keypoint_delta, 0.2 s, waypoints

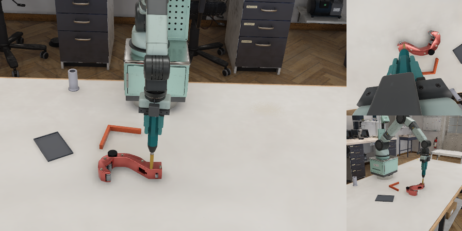R -19 881 1225, -2 100 0, -100 -2 3, 32. Camera 1091, 3 56 83, 100 -5 0

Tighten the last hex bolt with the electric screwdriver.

R500495499473499499536501497
